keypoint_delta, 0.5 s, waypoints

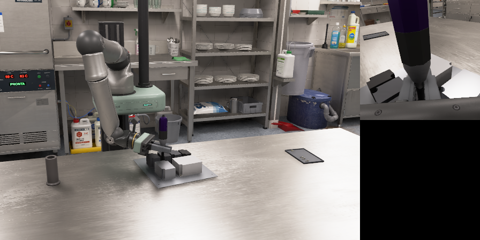R -38 514 1320, 96 16 -23, -24 -1 -97, 10. Base. Camera 595, 0 29 96, 100 -2 0

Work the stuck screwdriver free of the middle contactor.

R501506501498491489503491508 B500500500
